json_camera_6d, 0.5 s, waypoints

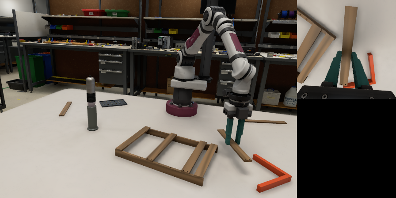R 294 146 755, -2 95 31, 100 -1 8, 24. Camera 428, 3 -95 -31
{"arm": {"position": [0.294, 0.146, 0.755], "rotation": [-0.079, -0.308, 0.948, 0.997, -0.005, 0.082], "gripper": 0.024}}

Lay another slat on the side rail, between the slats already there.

{"arm": {"position": [0.179, 0.148, 0.742], "rotation": [0.308, -0.288, 0.907, 0.951, 0.121, -0.284], "gripper": 0.022}}
